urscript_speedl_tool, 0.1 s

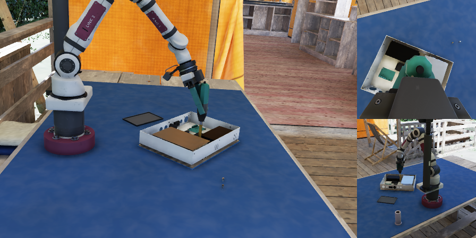R 118 407 1198, 43 88 -18, -35 -1 -93, 34. Camera 557, 3 35 94, 100 -8 0

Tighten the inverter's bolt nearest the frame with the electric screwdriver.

speedl(in_tool([-0.004, -0.003, 0.007, 0.00, 0.00, 0.00]), a=5)
rq_move(254)
